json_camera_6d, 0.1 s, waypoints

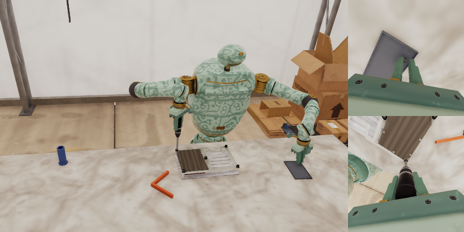R 22 56 1560, -4 87 49, -56 38 -73, 34. L 703 251 1624, 7 86 50, 91 -27 33, 14. Base. Camera 1013, 4 -87 -49
{"right": {"position": [0.022, 0.056, 1.560], "rotation": [0.827, 0.304, -0.474, -0.561, 0.383, -0.734], "gripper": 0.034}, "left": {"position": [0.703, 0.251, 1.624], "rotation": [-0.414, -0.429, 0.803, 0.907, -0.266, 0.326], "gripper": 0.014}, "base": [0.000, 0.000, 0.000]}

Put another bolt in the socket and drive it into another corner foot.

{"right": {"position": [0.021, 0.061, 1.563], "rotation": [0.834, 0.304, -0.461, -0.550, 0.391, -0.738], "gripper": 0.000}, "left": {"position": [0.701, 0.261, 1.629], "rotation": [-0.421, -0.427, 0.801, 0.904, -0.271, 0.331], "gripper": 0.014}, "base": [0.000, 0.000, 0.000]}
